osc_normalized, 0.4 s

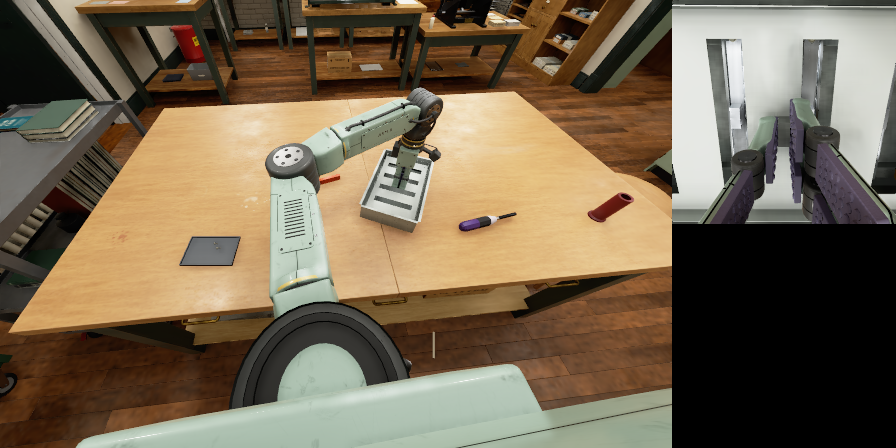R 746 -297 819, -1 0 -100, -87 50 0, 7. Base. Head -8 54. Camera 229 -10 1341, 58 -8 -81, -14 -99 0

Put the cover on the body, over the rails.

[0.008, 0.000, -0.010, 0.000, 0.000, 0.000, 1.00, 0.000, 0.000, 0.000, 0.000, 0.000]
